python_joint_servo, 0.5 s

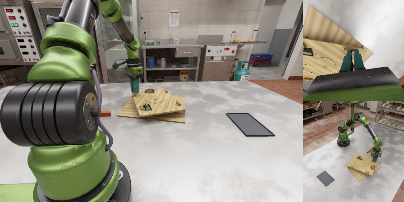R joints -2 44 -13 80 -7 67 24, 504 -57 59, 0 0 -100, 83 56 0, 11. Camera -174 -122 314, 90 -2 -43, -3 -100 -1
arm.servo_j([-0.038, 0.766, -0.235, 1.395, -0.126, 1.178, 0.417])
arm.gripper.move(0.011)

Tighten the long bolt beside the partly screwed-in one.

arm.servo_j([0.065, 0.758, -0.058, 1.391, -0.272, 1.159, -0.232])
